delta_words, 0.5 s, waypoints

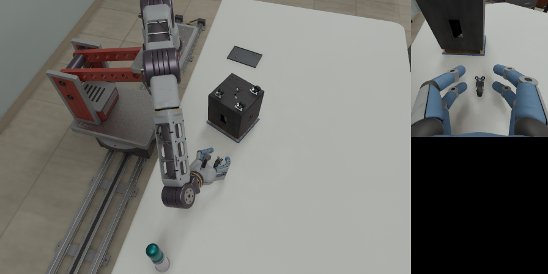R 42 948 516, 48 47 74, 84 0 -55, 50, tips 18 -33 146, 18 33 146, -18 33 146, -18 -33 147. Base. Camera 1001, 0 84 54, 100 0 0

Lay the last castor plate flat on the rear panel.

R right 1 down 23 near 1 cw 1 close 50t500528492i500463488m500463488r500537488 B500500500
